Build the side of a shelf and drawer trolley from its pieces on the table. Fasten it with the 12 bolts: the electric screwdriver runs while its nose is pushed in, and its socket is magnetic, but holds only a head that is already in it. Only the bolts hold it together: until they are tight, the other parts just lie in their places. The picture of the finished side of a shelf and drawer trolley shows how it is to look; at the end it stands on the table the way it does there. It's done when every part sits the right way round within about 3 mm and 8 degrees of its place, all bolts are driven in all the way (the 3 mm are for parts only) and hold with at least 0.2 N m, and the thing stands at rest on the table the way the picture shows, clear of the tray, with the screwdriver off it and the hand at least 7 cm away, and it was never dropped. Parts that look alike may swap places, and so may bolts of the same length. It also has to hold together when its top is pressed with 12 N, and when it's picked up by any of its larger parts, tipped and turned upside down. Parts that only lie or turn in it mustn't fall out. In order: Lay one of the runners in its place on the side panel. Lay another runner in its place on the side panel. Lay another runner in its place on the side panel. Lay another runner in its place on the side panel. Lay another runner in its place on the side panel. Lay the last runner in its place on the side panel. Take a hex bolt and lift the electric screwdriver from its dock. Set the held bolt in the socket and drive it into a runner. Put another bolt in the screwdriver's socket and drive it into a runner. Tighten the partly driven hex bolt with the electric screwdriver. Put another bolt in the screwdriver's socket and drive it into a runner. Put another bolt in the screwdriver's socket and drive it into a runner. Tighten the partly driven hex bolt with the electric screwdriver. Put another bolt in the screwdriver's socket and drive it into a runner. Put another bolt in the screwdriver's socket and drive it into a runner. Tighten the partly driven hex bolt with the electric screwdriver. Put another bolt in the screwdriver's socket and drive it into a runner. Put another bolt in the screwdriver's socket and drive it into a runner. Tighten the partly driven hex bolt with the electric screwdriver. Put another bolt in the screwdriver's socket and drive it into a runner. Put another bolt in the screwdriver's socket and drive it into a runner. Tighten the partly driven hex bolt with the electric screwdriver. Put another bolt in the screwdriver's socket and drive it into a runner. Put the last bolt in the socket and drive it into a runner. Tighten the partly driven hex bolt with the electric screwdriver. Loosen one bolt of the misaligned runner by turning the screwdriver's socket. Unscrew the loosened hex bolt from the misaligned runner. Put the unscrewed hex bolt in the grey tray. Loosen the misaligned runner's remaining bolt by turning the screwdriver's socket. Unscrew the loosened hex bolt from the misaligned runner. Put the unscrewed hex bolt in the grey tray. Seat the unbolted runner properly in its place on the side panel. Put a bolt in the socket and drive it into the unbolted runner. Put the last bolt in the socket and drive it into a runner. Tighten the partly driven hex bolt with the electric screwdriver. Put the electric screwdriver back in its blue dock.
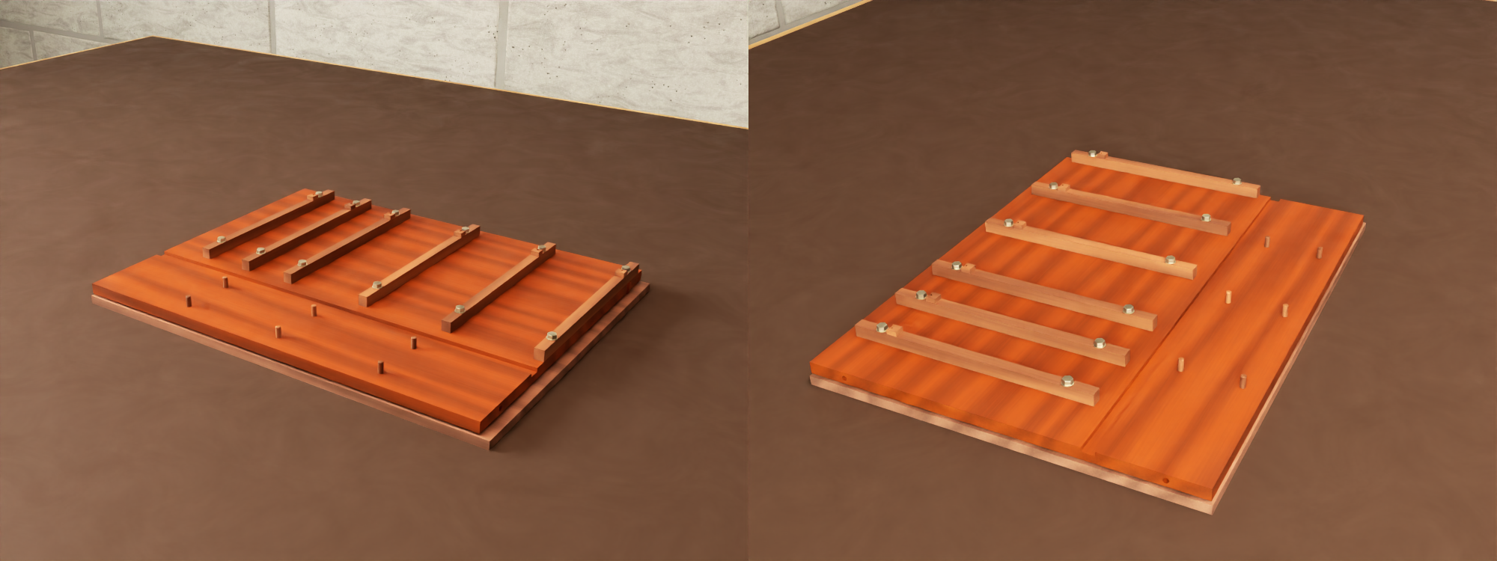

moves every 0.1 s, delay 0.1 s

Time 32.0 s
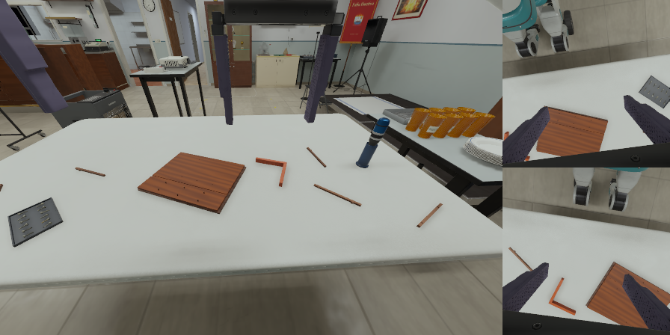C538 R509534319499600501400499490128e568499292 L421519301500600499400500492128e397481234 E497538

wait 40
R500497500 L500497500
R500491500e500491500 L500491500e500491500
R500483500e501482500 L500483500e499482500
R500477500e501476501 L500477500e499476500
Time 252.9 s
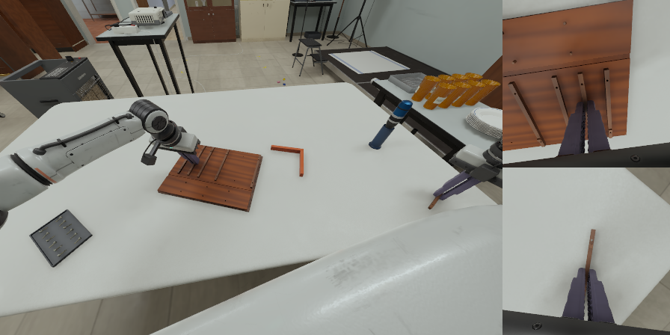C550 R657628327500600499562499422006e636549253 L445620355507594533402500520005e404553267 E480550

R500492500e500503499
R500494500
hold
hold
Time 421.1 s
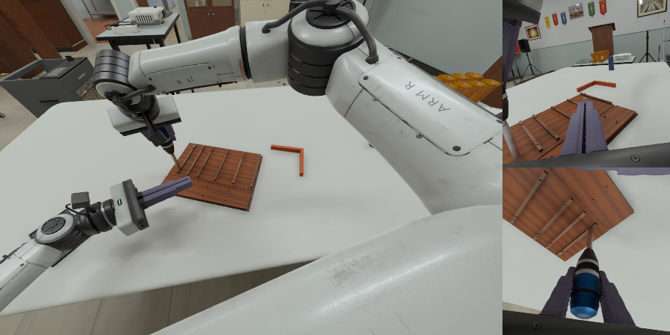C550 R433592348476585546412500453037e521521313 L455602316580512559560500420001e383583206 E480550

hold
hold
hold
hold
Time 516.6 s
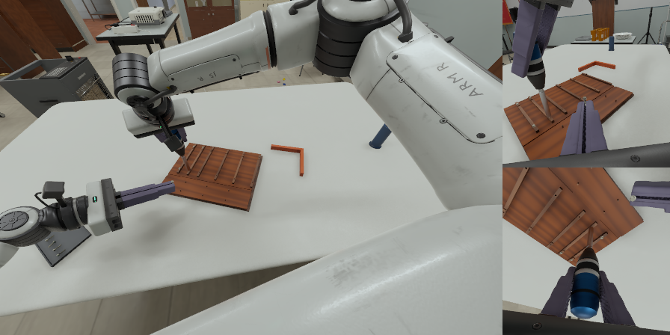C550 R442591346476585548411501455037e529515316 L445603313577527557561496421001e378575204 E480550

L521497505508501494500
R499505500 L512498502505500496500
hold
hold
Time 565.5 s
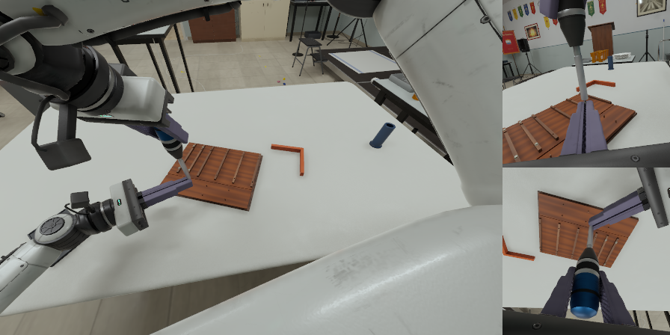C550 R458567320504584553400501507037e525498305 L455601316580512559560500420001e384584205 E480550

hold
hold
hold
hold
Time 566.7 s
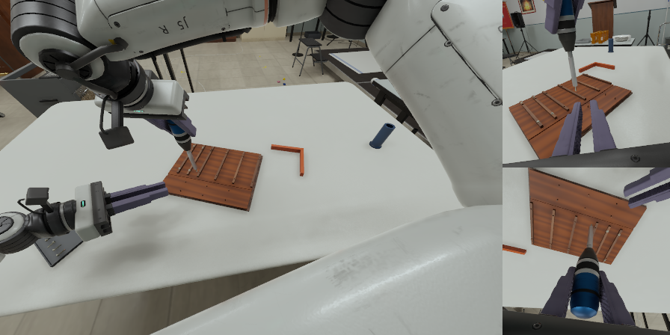C550 R456575337502585553400501503037e527505309 L437603310576531557561495421014e376570200 E480550

R496519514501498501500 L460507496486498512500
R498516506 L458507497486498512500
R498511501 L457507496486497513500
L457507495486497513500
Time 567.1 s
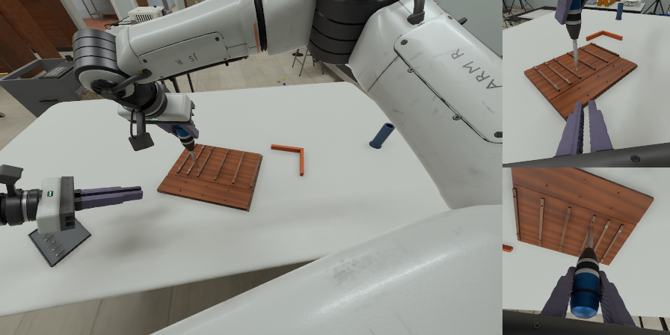C550 R454585344500584553400500500037e525511312 L418605308567556549565489425007e373562202 E480550

L456505495487497513500
L457505494487496513500
R500499500 L458505493487496514500
L459505493487496514503
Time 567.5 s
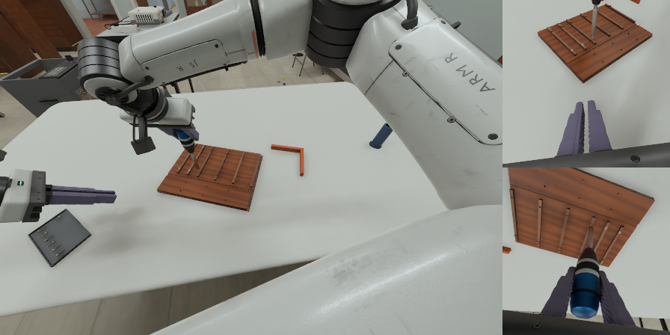C550 R454586344500584554400500500037e525511312 L399607305552576538571486431007e371557206 E480550

L459505494488496514503
L458505494488496514493
L457505493488495514500e501491518
L457505493488495514500
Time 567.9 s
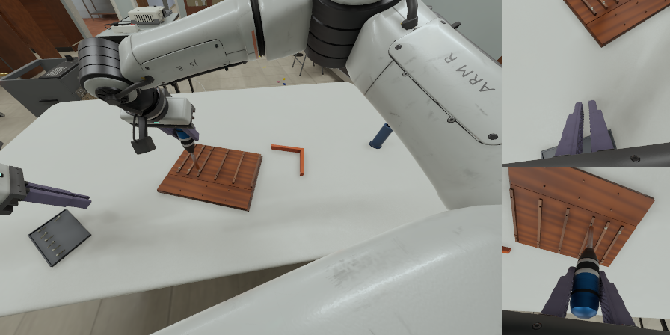C550 R454586344500584554400500500037e525511312 L381609302533591524578489438010e371555213 E480550

L456504494489496515500
L456504494489496515500
L462508495491496513500
L470515496493497511500
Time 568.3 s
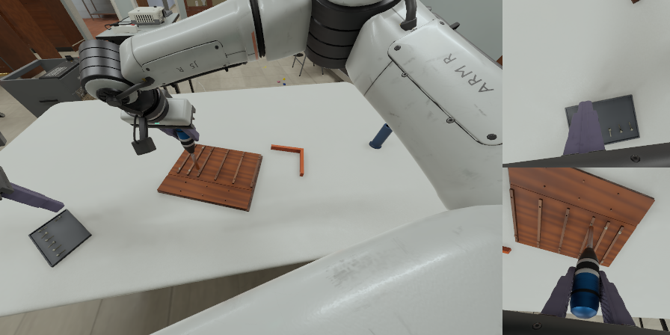C550 R454586344500584554400500500037e525512312 L362611298511599508584495446000e372552222 E480550

L481519497495498507500
L492519499498499503500
L498514500
L500506500500500501500
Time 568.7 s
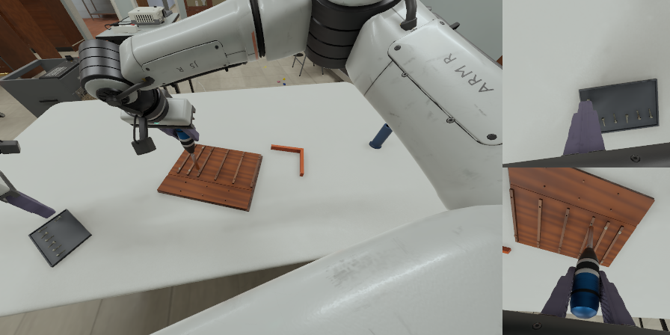C550 R454586344500584554400500500037e525512312 L353618297501600500586499449000e374553226 E480550

hold
hold
L500500500
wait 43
R500500500 L500503500
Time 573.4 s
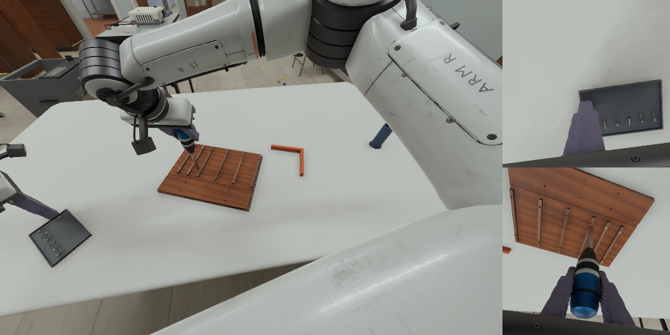C550 R454586344500584554400500500037e525512312 L353620297500600500586500449000e374554227 E480550

R499502500 L500507500501501500500
R499503501 L500507500
R500502501 L500505500
R501500500 L501503500
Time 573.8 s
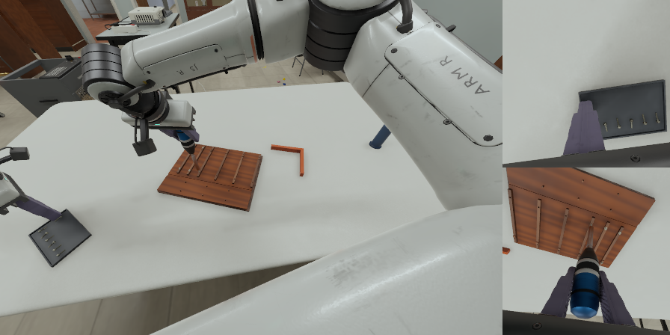C550 R453587345501584554400500500037e525512312 L353622297500600501586500448000e374555226 E480550

R502500498 L502501499
R500500498 L504501497
R498500498 L505501496
R497499500 L506501496
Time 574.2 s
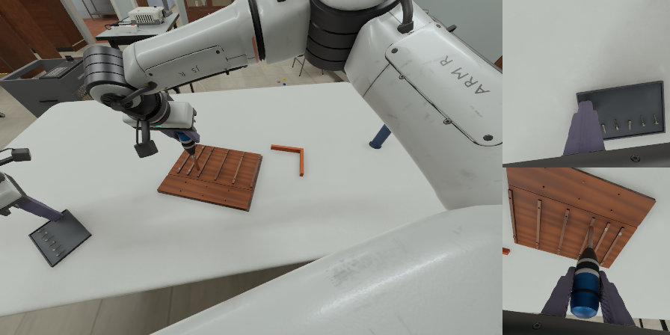C550 R454588344500584554400500500037e525512312 L354622297500600501586501448000e374555225 E480550

R498499503 L506501496500500500514
R500499502 L502499492499500500511
R501499499 L497497489499501500500
R501499498 L497496493
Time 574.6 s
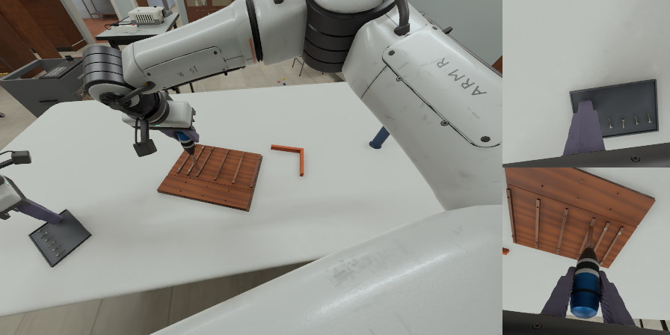C550 R453588345500585553400500500037e524513312 L355622294500600501585500448003e373555222 E480550

R501500499
hold
L500500500
hold
hold
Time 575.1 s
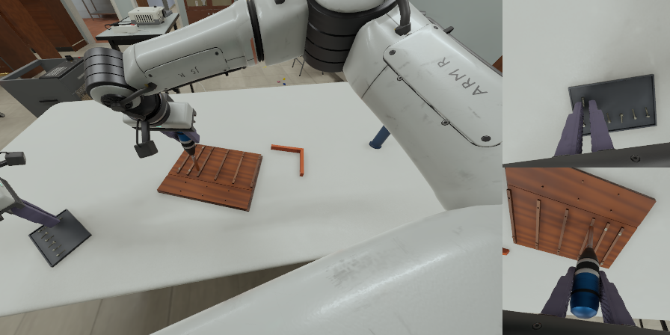C550 R453588344500584554400500500037e525513312 L355621293500600501585500447011e373555221 E480550

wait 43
R500500499 L499501500500501500500
R500501499 L497503501500503500500
R501502499 L496505501500504500500
R501503498 L498507500
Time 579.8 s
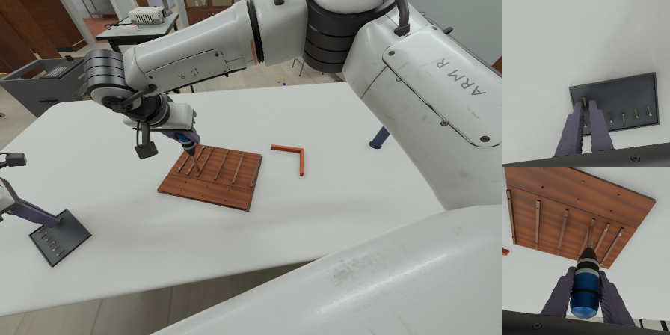C550 R453589344500584554400500500037e525513312 L354622293500600501584500445011e373555221 E480550

L499507500500501500489
R499500499 Le499497500
R498500501
R499500502 L500501500
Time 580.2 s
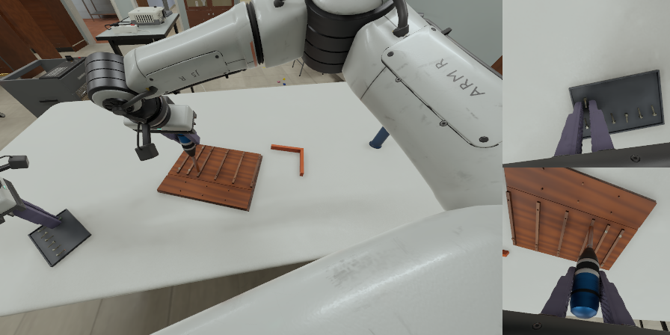C550 R453589344501584554400500500037e524513312 L354623293500600501583500444011e373554222 E480550

R501500502
R503501500
R503501498
R500501497
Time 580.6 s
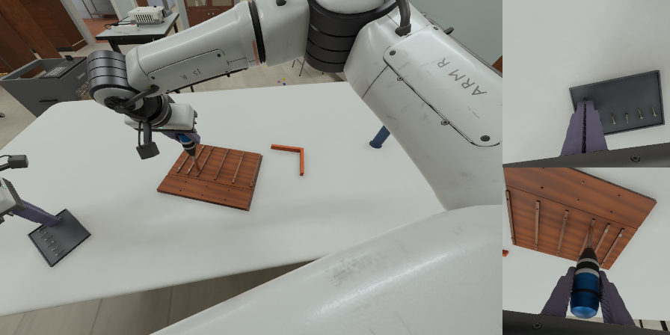C550 R454589344500584554400500500037e525513313 L354623293500600501583500444001e373554222 E480550

R497500498
R497500501 L500499499
R499501503 L500496499
R501500502 L500493501
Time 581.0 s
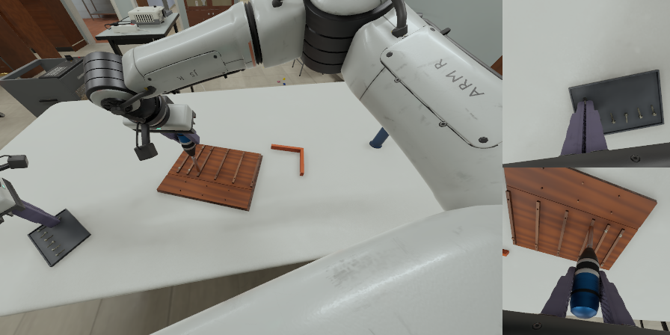C550 R453589344501584554400501500037e524513312 L354623293500600501583500444001e373554222 E480550

R502500500 L500492501
R500500499
hold
hold
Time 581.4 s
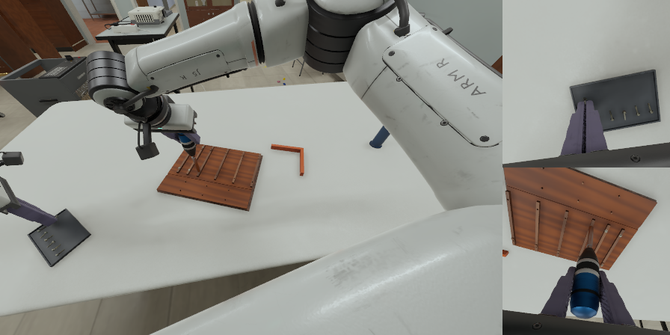C550 R454589344500584554400500500037e525513313 L354621293500600501583500444001e373553222 E480550

hold
hold
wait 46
R500501500 L500497500
R500503500 L500490500
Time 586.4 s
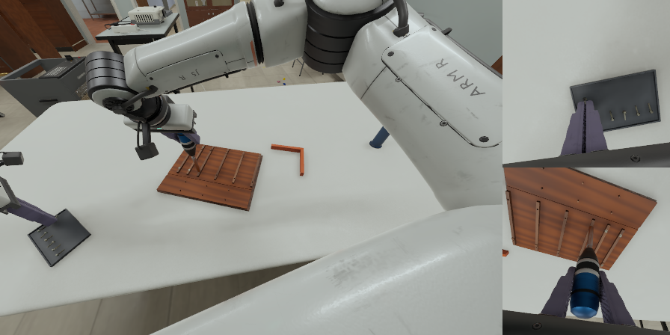C550 R454589344500584554400500500037e525513312 L354621293500600501583500444001e373553222 E480550

R500505500 L505481501501500499500
R500506500 L514474503503501496500
R500507500 L525475504505502492500
L535485506508503488500
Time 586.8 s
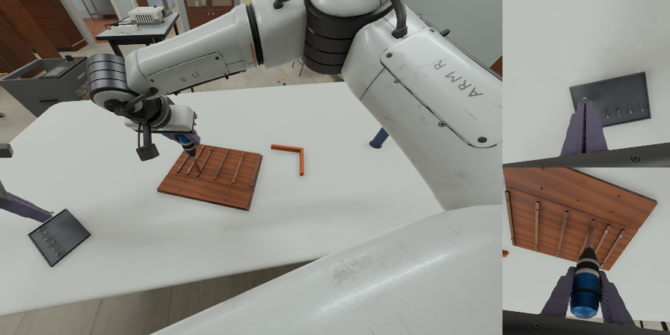C550 R453590344500584554400500500037e524513313 L356613294502600503582500443001e372551220 E480550

L542495509510504486500
L544497510511504485500
R500505500 L545497511511504486500
L544497512511504486500
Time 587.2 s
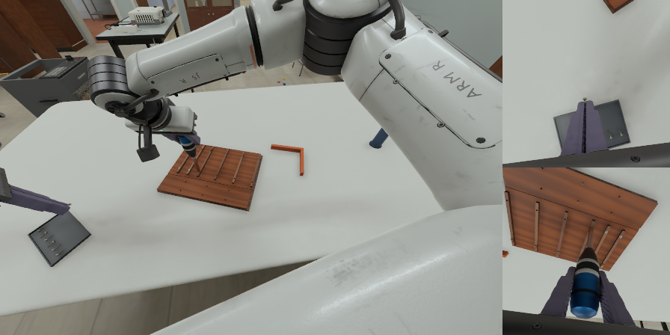C550 R453590344501584554400500500037e524514313 L373609297521596517578493438001e371552214 E480550

L543497512511504486500e500503488
L543497510512504486500
R500505500 L544497509512504486500
L543497509512503486500
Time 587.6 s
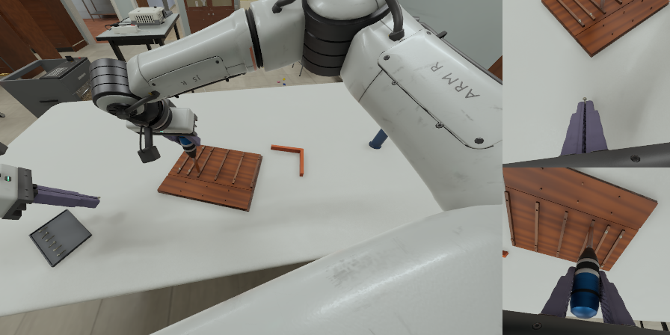C550 R453591344500584554400500500037e524514313 L393608302541585531573490432001e371555208 E480550

L542495509512503487500
L543494508512503487500
R500505500 L543493509512503487500
L542494509513503487500
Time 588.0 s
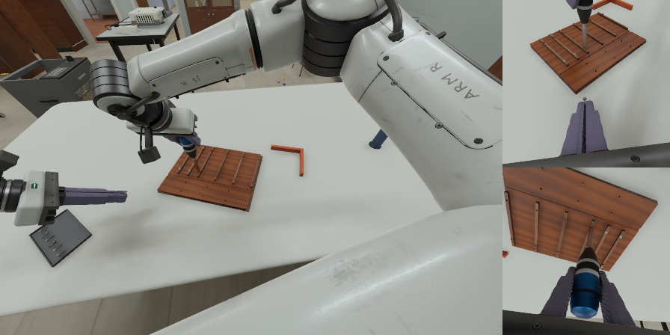C550 R453591344501584554400500500037e524514313 L411607306558569544567489427001e372559204 E480550

L542495508513502487500
L543494508513502487500e505516499
L543494509513502488500
L543495509513502488500
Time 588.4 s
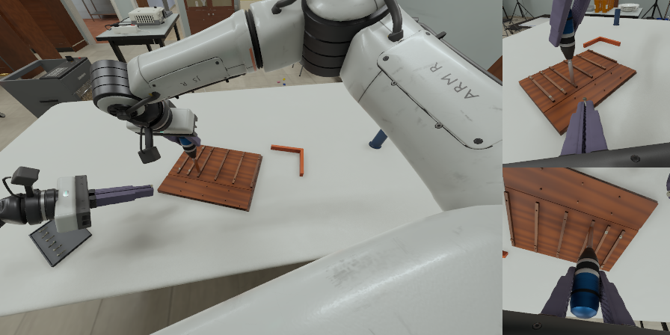C550 R453591344501584554400500500037e524514313 L430604310571546553563492422001e374565203 E480550

L541495509513501488500
L538494508512501489500
L531494506510501491500
L521497504507500493500
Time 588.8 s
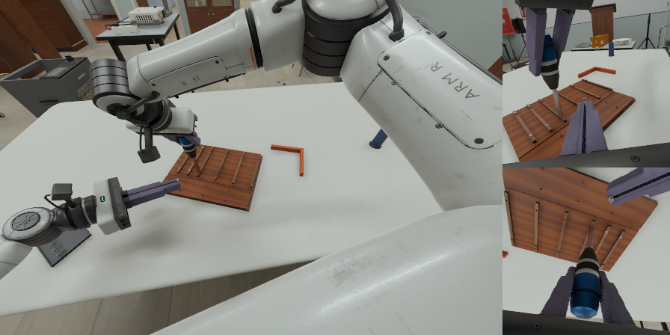C550 R453591344501584554400500500037e524514313 L449602315578522558560498420001e380578205 E480550

L513499502504500496500
L506500501502500498500
hold
hold
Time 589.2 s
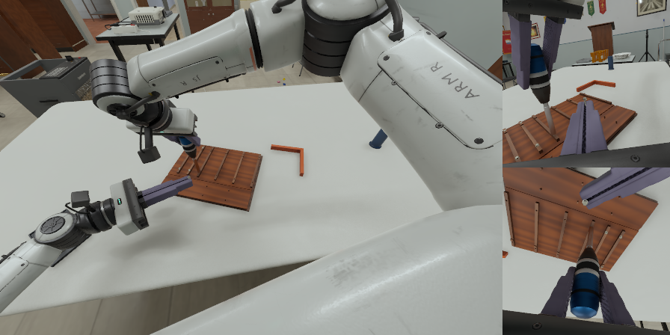C550 R453591344501584554400500500037e524514313 L455601316580512559560500420001e384585206 E480550

hold
hold
hold
hold
